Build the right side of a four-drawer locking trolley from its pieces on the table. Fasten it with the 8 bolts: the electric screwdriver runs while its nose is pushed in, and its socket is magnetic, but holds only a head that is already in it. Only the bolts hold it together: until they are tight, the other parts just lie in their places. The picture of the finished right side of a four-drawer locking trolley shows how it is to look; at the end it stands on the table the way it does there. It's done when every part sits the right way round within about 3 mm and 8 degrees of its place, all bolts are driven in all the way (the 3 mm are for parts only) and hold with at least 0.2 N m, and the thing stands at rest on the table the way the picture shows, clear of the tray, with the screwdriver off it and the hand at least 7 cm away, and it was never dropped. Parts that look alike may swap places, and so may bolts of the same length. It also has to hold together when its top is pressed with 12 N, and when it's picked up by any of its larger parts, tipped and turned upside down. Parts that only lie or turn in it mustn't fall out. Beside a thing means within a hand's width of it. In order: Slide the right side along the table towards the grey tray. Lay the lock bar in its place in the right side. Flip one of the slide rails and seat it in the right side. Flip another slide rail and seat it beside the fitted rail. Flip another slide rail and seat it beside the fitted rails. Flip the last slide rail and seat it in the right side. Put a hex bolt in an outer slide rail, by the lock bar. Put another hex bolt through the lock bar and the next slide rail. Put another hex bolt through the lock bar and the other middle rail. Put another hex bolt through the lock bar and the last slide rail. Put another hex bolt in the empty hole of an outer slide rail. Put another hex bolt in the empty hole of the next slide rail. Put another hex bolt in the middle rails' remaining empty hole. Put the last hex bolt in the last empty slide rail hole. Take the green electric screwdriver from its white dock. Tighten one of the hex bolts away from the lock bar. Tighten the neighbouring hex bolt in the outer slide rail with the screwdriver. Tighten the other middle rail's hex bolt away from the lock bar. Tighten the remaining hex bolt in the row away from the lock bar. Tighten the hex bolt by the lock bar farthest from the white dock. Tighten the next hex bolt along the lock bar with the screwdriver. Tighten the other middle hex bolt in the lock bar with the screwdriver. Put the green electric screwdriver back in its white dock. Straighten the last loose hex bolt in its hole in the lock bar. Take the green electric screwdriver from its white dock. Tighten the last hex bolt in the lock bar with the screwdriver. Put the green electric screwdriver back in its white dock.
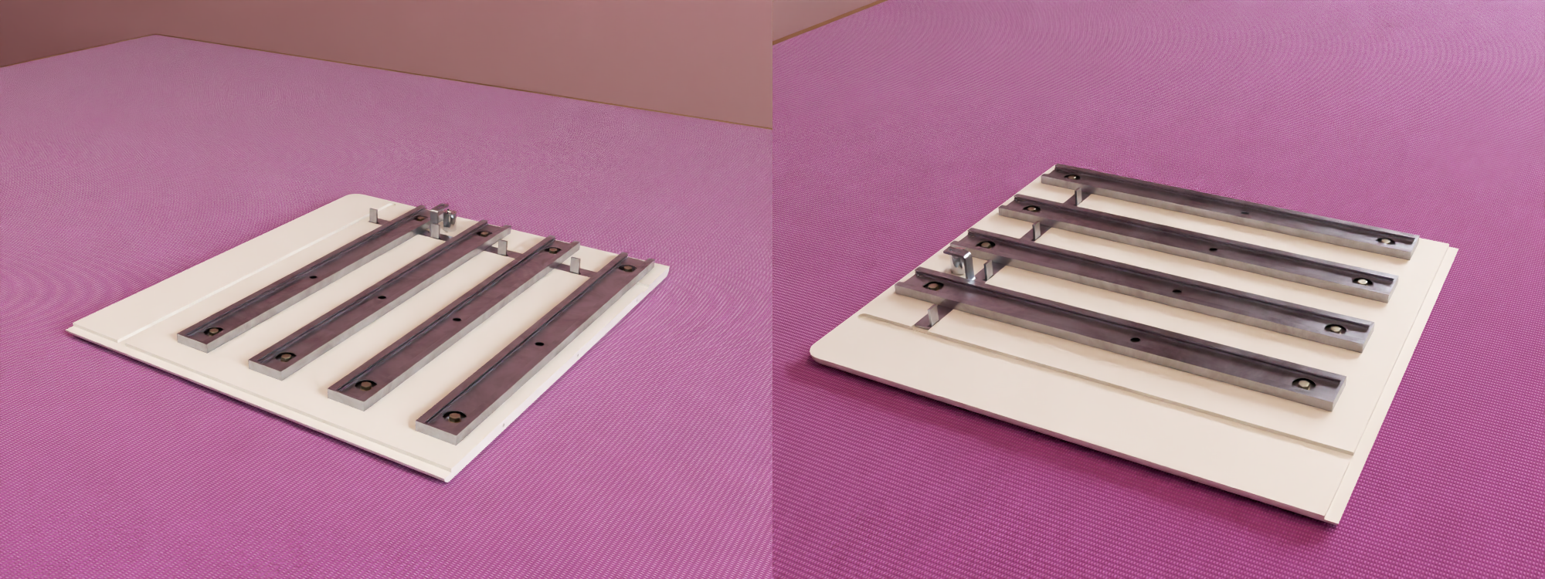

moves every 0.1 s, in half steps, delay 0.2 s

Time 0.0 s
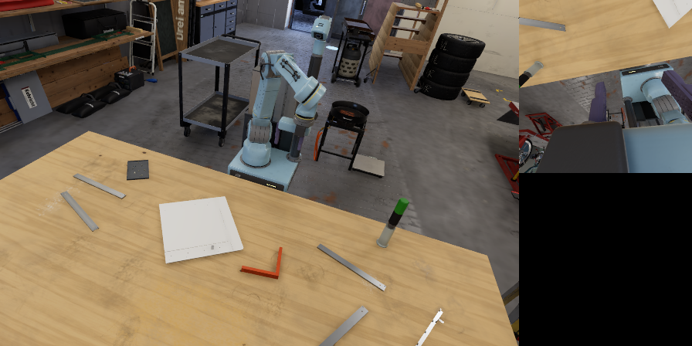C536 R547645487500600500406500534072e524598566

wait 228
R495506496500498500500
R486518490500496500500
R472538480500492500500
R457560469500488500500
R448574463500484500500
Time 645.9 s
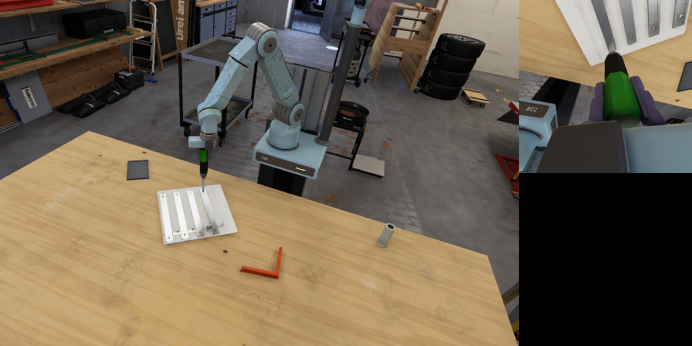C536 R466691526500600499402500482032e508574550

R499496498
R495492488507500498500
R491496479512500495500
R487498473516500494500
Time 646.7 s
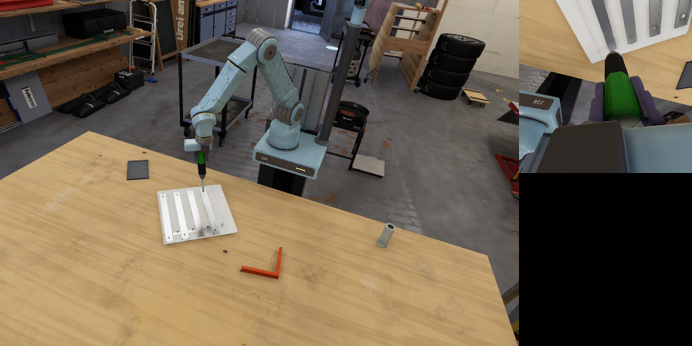C536 R464690521505599511402507482032e508578542

R491502481512500495500
R493504481511500497500
R494506486509500496500
R497502495502500499500
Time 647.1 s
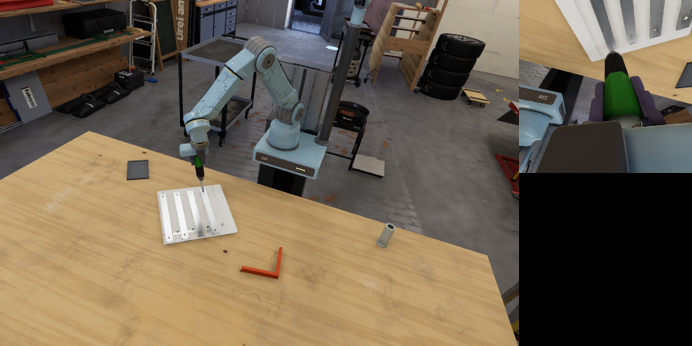C536 R462691517509597521402513483032e507583536

R503496505495500503500
R508494515490500506500
R509494519488500505500
R509494519486500504500
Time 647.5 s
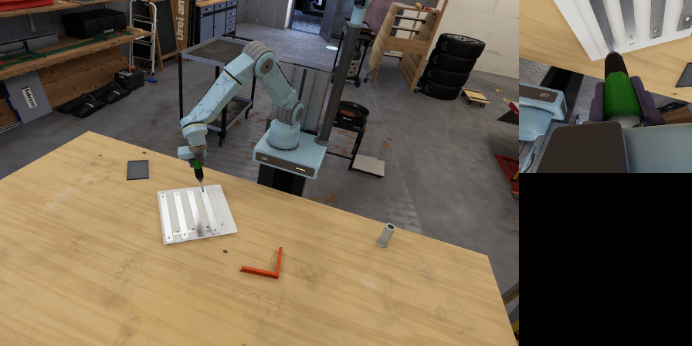C536 R462691516510597522402514484032e507584535

R509494519486500504500
R510494517488500505500
R512496518488500505500
R511496520488500507500
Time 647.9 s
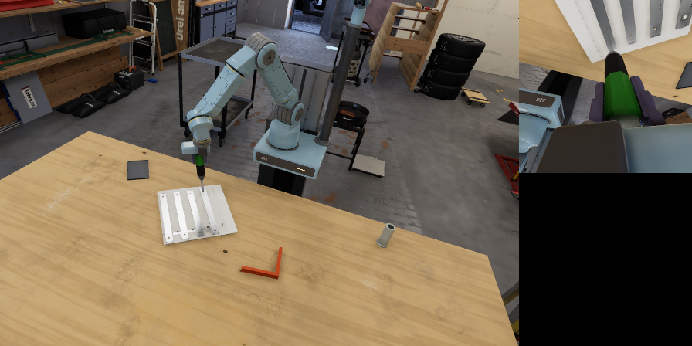C536 R464691520506599513402508483032e508579542

R511496522486500506500
R509496521486500504500
R507498521486500504500
R507498519491500504500
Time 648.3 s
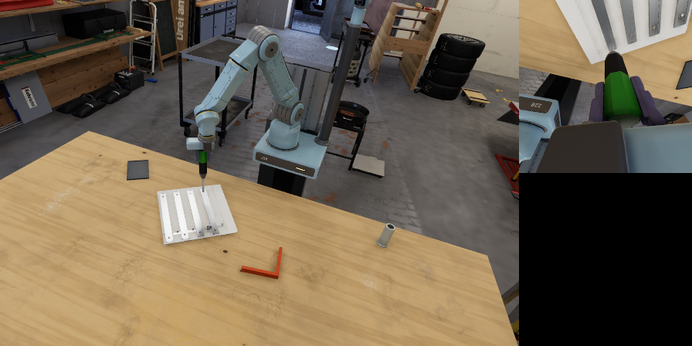C536 R466690525501600503402502482032e509574549

R506498516493500504500
R501500504498500501500
R496498491505500497500
R496498484507500496500
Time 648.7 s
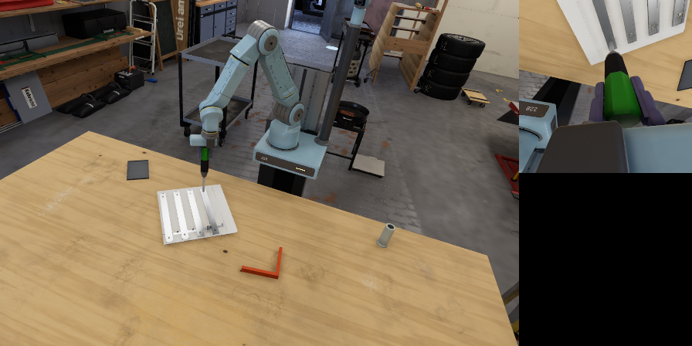C536 R467690528498600497402498482032e509572553

R498498491504500499500
hold
hold
hold
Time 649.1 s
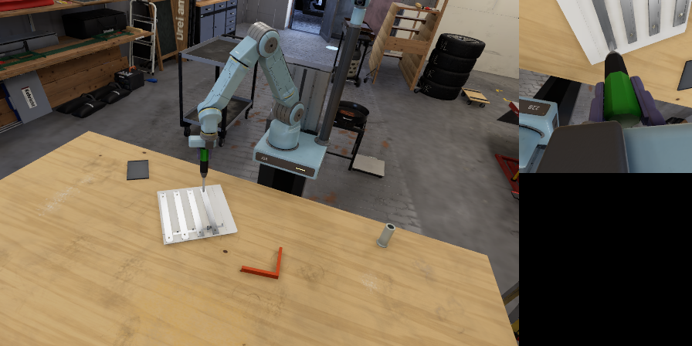C536 R466690526500600500402500482032e509573550

R499500502
R499502502
R500504500
R498508499
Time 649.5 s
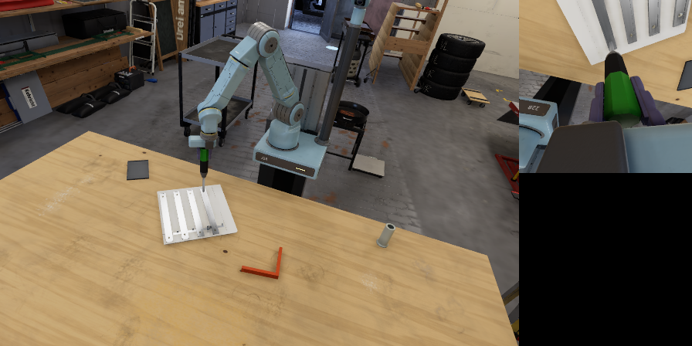C536 R466690526500600500402500482032e509573550

R498512499
R498512499
hold
R502508501
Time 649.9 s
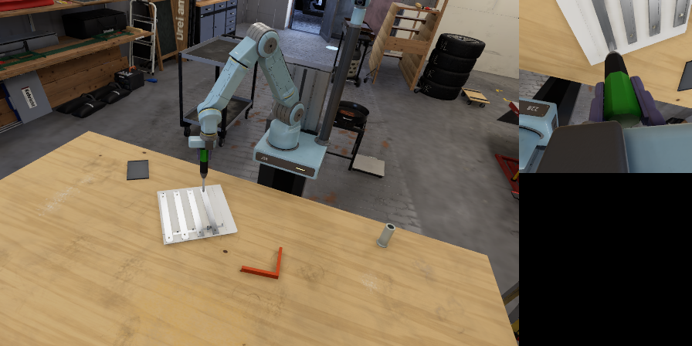C536 R466691526500600500402500482032e508574550

hold
hold
hold
R498506501
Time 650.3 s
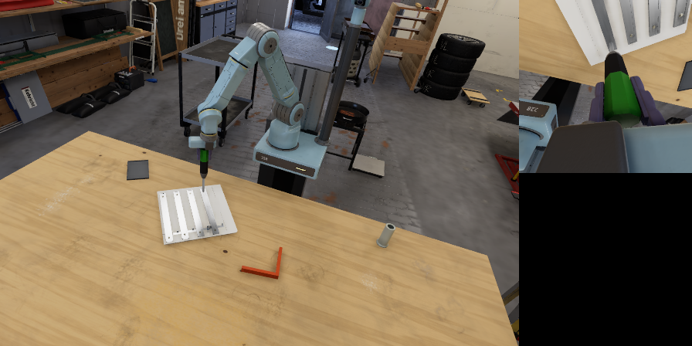C536 R466691527500600500402500482032e508574550

hold
R498508499
hold
R501506496
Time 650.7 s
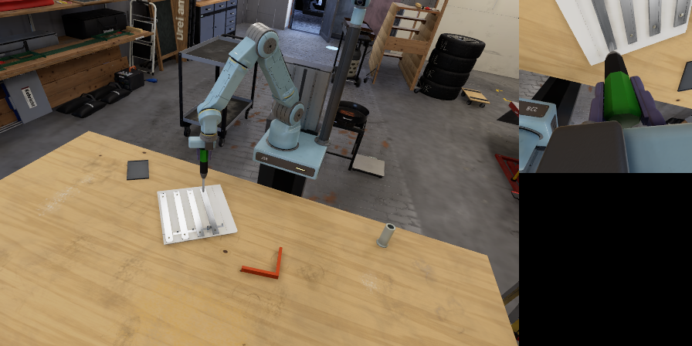C536 R466691527500600500402500482032e508574550

R501506498
R500506500
hold
hold
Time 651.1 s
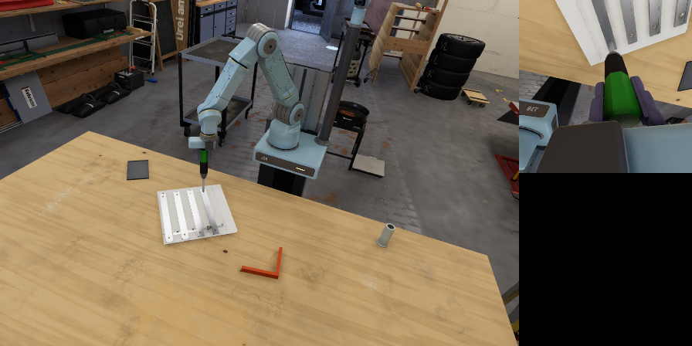C536 R466692526500600501402500482032e508574549

hold
hold
hold
hold
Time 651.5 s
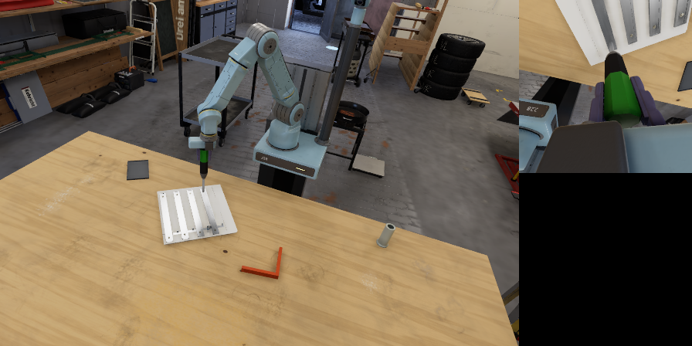C536 R466692526500600500402500482032e508574549

hold
hold
R500506500
R500508500
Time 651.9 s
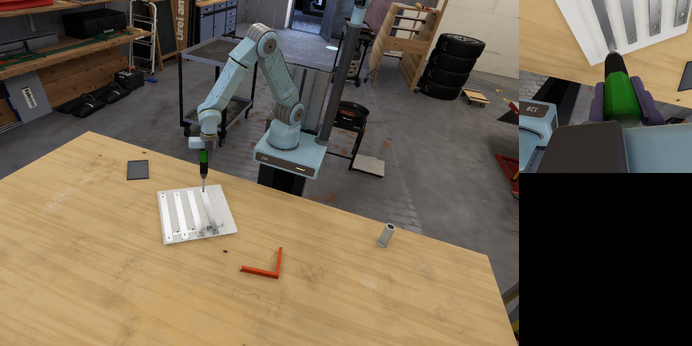C536 R466692526500600500402500482032e508574549

hold
hold
hold
hold
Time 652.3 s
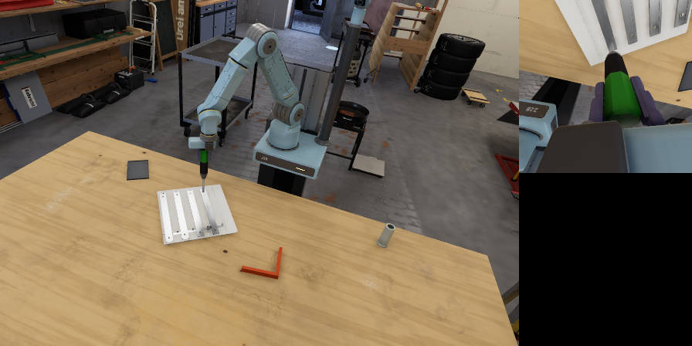C536 R466692527500600500402500482032e508574549

hold
hold
hold
hold
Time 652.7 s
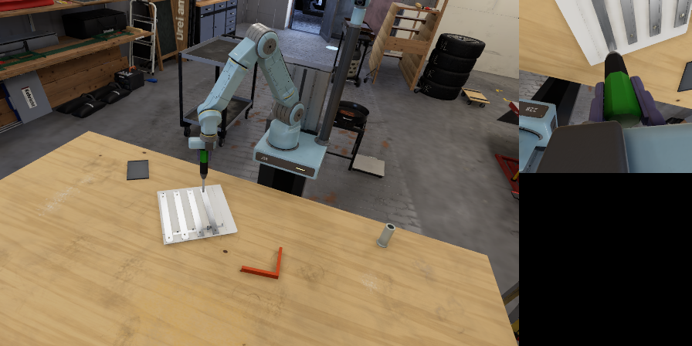C536 R466692527500600500402500481032e508574549

hold
hold
hold
hold
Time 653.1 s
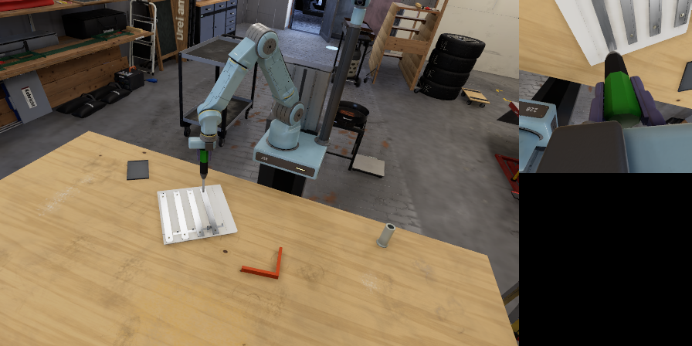C536 R466692527500600500402500482032e508574549

hold
hold
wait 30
R501496498
R501480498
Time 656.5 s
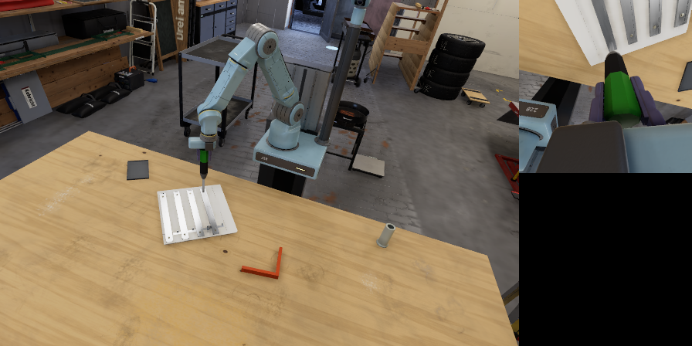C536 R466692527500600500402500482032e508574549

R494472498
R483466495
R460474487
R437488478
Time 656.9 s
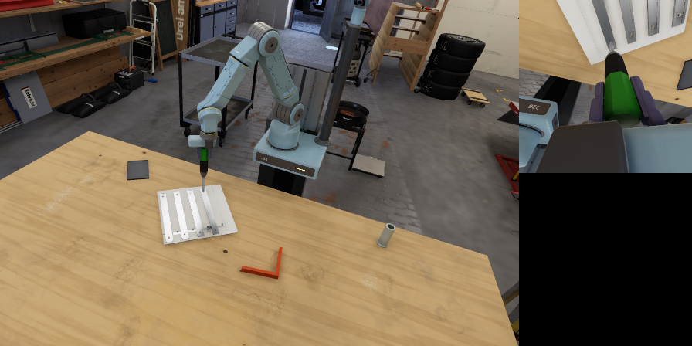C536 R466689526500600500402500482032e510573551

R426498473e465532478
R423498472
R428498474
R431498479
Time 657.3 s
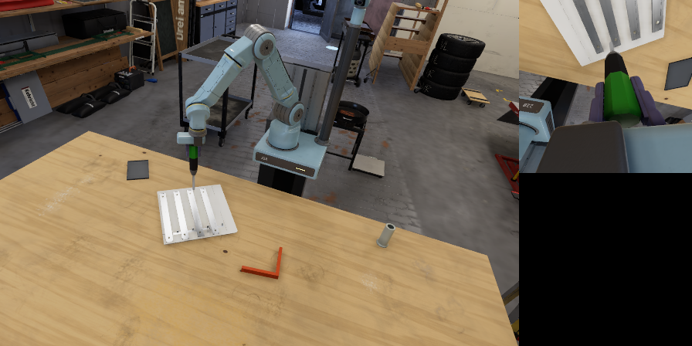C536 R452686521500600500402501482032e503578548

R450504484
R477514494
R494514498
R498506499
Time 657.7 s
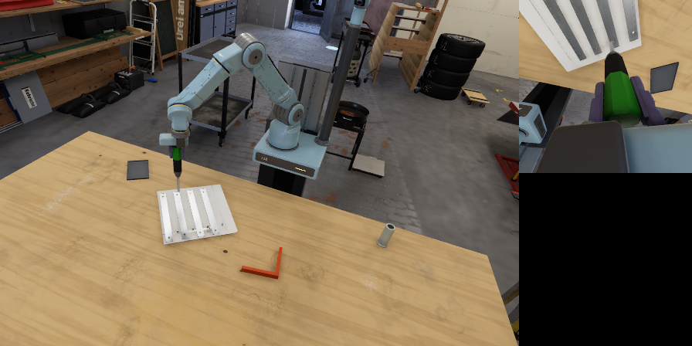C536 R439687517500600500402500482032e496585545

R500498500
hold
hold
hold
hold
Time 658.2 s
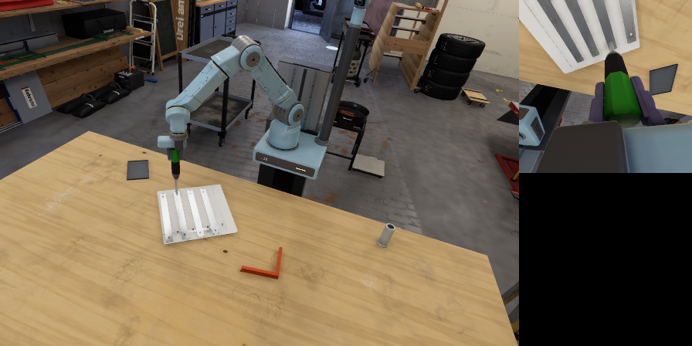C536 R439688517500600500402500482032e496585545

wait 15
R509500505498500508500
R522502512496500515500
R533504515493500519500
R539506515492500523500
R540508513493500525500
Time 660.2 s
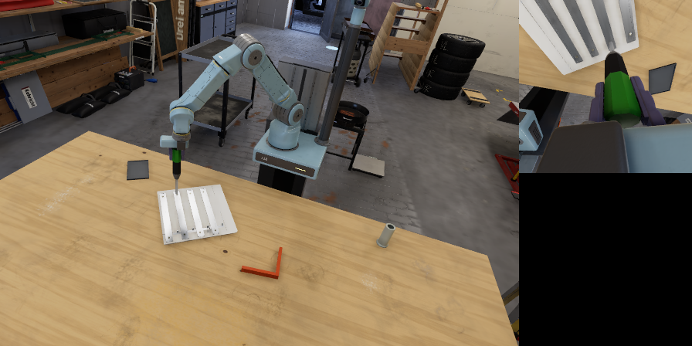C536 R442689519493600498402492482032e500581546

R536508512494500523500
R525510509496500515500
R513508506498500508500
R504506501
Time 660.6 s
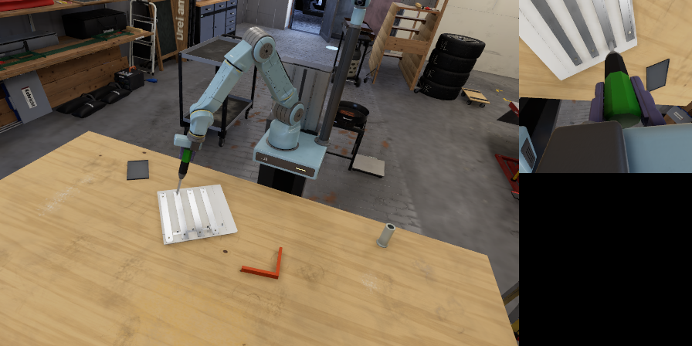C536 R450691522476597492405475483032e507577547

R500504500
R498506499
R498508499
hold
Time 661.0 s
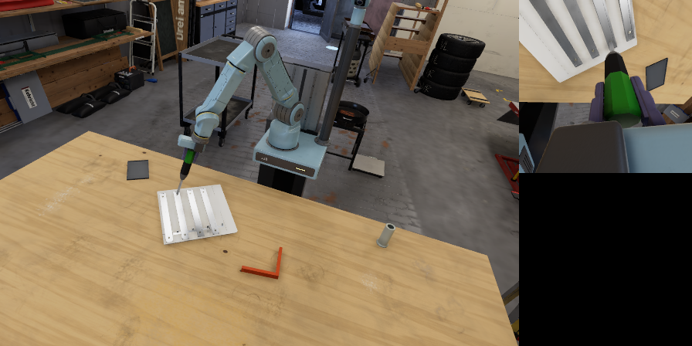C536 R451693522474596492405472483032e507577546

R498504499500500500500
R498504499
hold
hold
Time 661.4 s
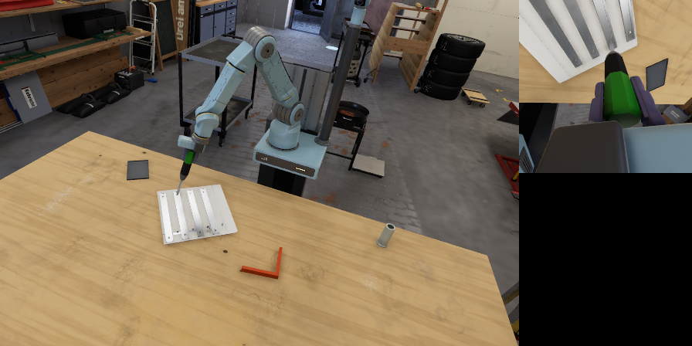C536 R451693522474596491405472483032e506577547

hold
R497502503
R493498502503500497500
R487496501507502491500
R482496497507502490500
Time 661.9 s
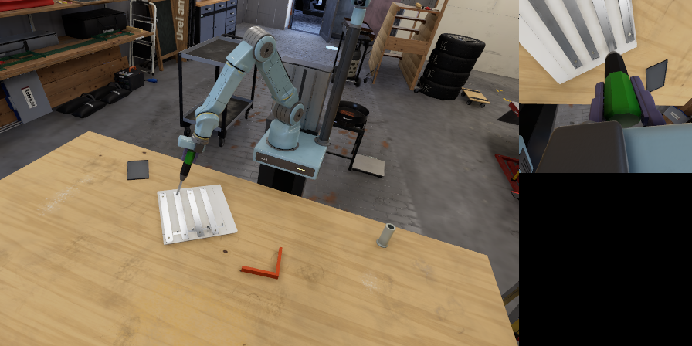C536 R451693521474596490405472483032e506577547

R477496494508500486500
R472496494509500484500
R471500492507502483500
R473498493507502483500
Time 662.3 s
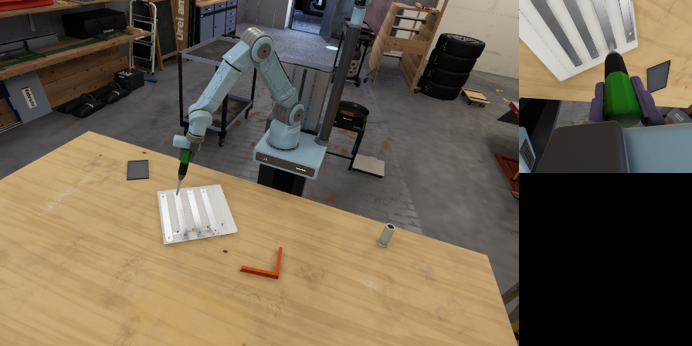C536 R446691520483598494403483482032e502579547

R473498493509500484500
R471500492507500483500
R475502493506500485500
R484502498505500491500
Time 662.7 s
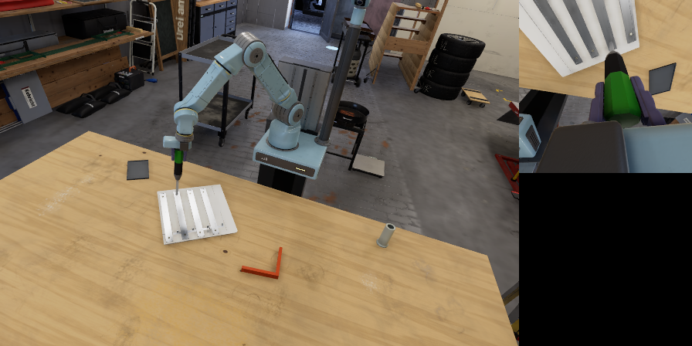C536 R440690518496600499402496482032e495585546

R496502501501500498500
R505502504499500504500
R508502502500500506500
hold
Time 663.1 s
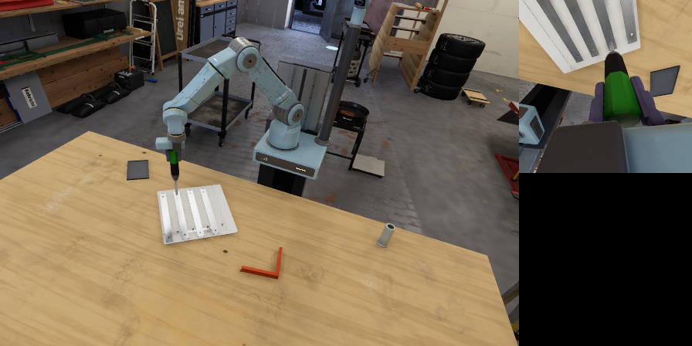C536 R438690518502600500402502482032e494586546

hold
hold
hold
R499504502
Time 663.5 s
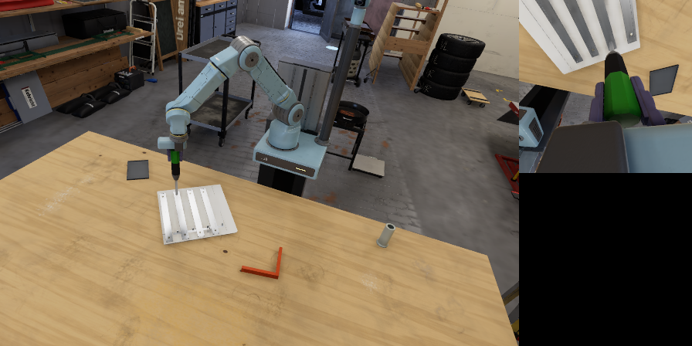C536 R439690518500600500402500482032e494586545

R499506502500500500500
R499508502
R500512500
R498512499
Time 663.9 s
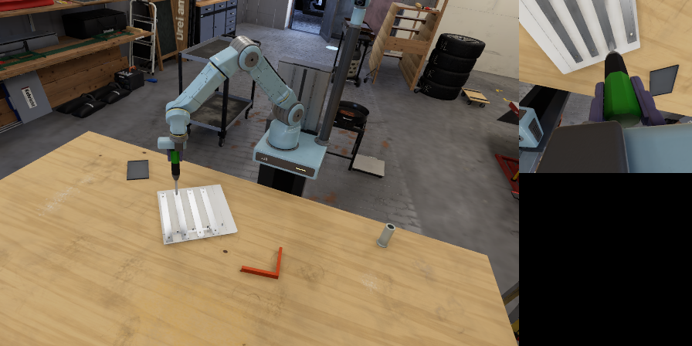C536 R439690518500600500402500482032e494586546

R499512498
R499514498
hold
R500514500
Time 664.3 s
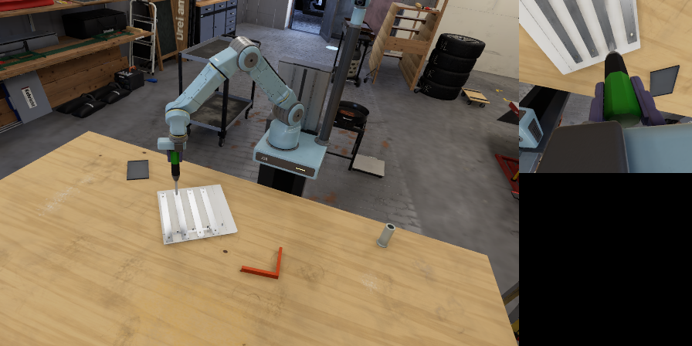C536 R438691518500600500402500482032e494586545

R499514502
hold
R497512503
Re499506489
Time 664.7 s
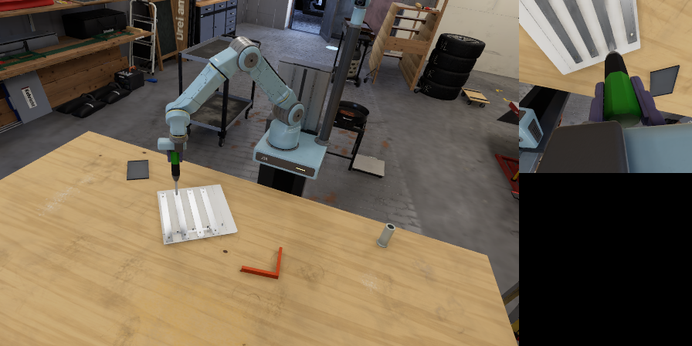C536 R439691518500600500402500482032e494586545

R498512501
R499512498
hold
R500510500
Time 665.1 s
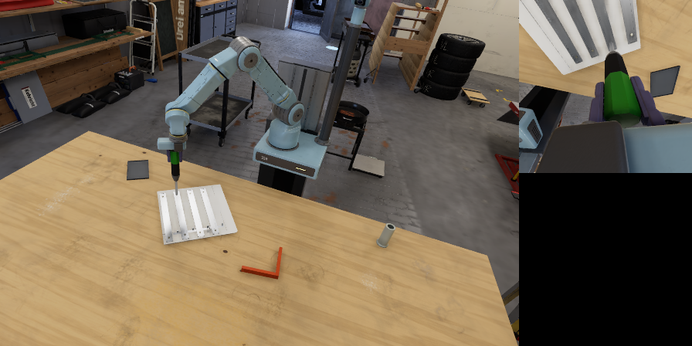C536 R438691518501600499402500482032e494587544

hold
hold
hold
hold
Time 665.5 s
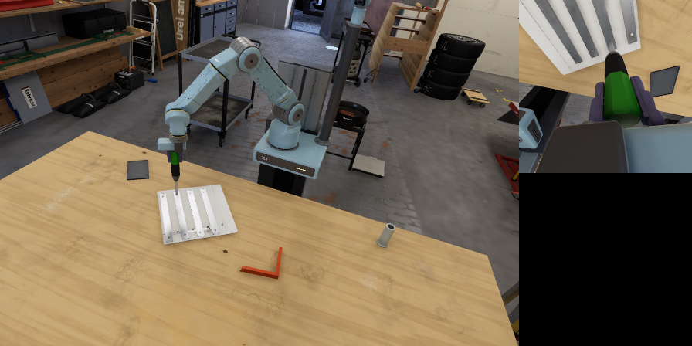C536 R438691518500600500402500482032e494587544

hold
hold
hold
hold
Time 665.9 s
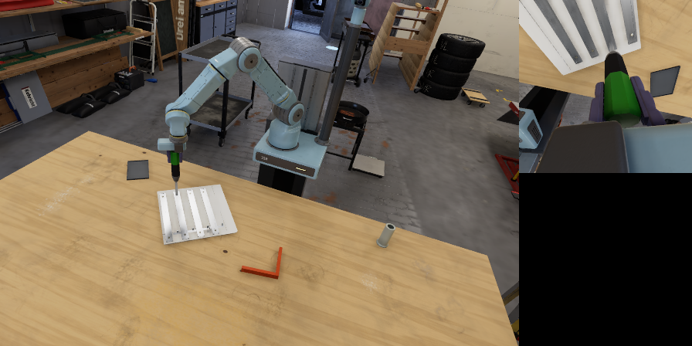C536 R438692518500600500402500482032e494587544

R500508500
hold
R498508501
R498508501
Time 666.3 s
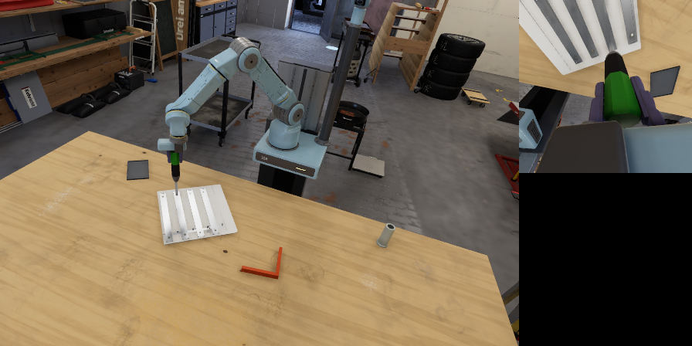C536 R439692518500600500402500481033e494587544

hold
hold
hold
hold
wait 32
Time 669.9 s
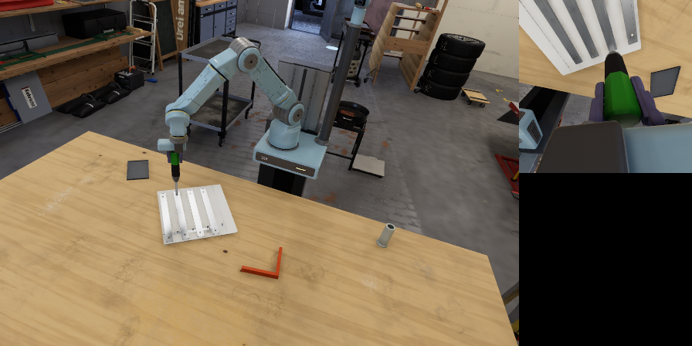C536 R439692518500600500402500482033e494587544

hold
hold
hold
hold
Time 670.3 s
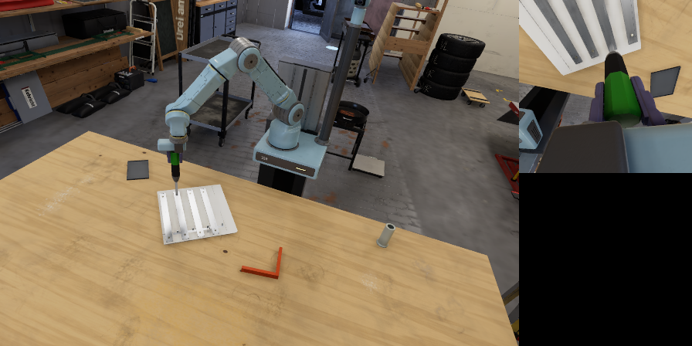C536 R438692518500600500402500482033e494587544

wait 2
R499504502
R499494502
R498482501
R494472498
R485464496
R466476488
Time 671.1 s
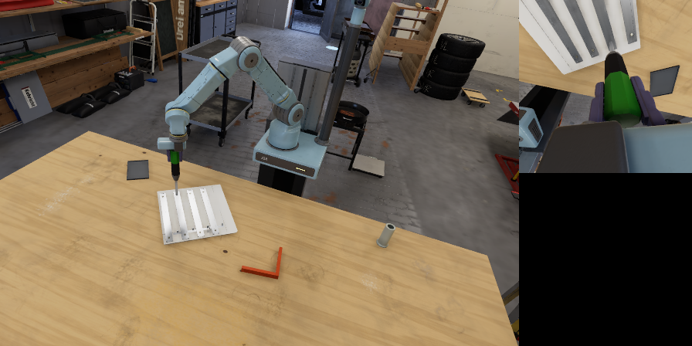C536 R438689518500600500402500482033e495586545

R449492484
R445500483
R455500483
R472508490
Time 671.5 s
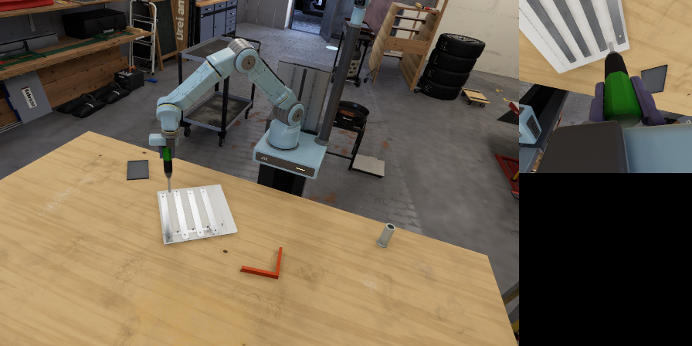C536 R429686515501600500402501482033e490590544

R489514495
R498510499
R500502500
hold
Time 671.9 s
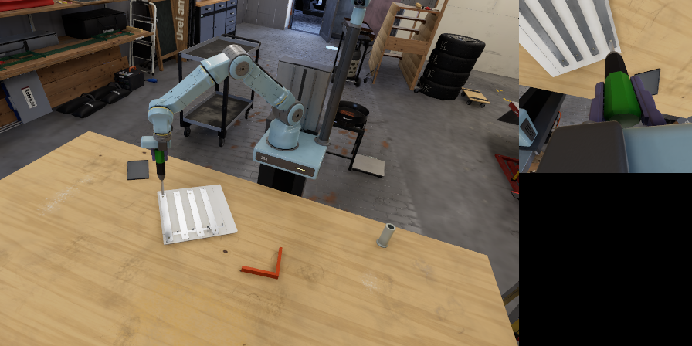C536 R425689513500600500402500482033e487594543

hold
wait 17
R502496494504500501500
R503496482510500503500
R505500468517500505500
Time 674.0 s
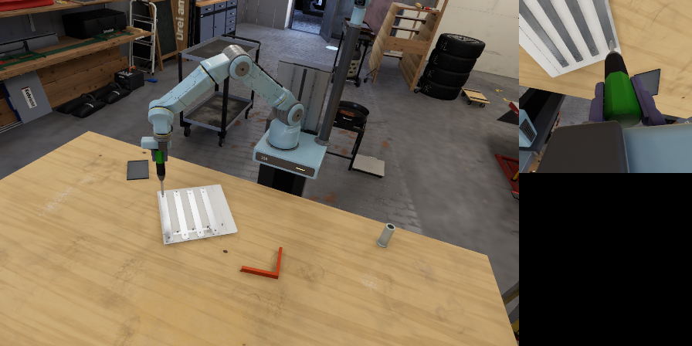C536 R425689513500600500402500482033e488594542

R507502460524500504500
R508504457526500503500
R505508460524500504500
R503508468520500503500
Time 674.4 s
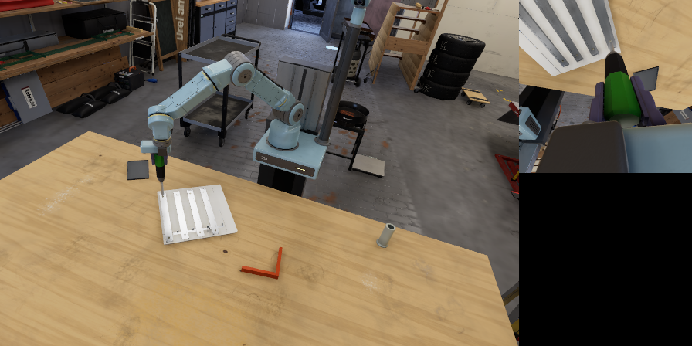C536 R426689506498599515402501482033e491601531

R503508480512500503500
R502506492
R498504501502500501500
R498504501
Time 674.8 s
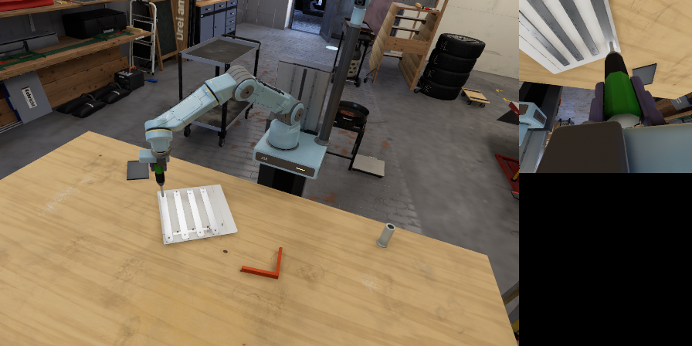C536 R427691500496596527402500482033e492607525

R499506502
R499508502
R499506502
hold
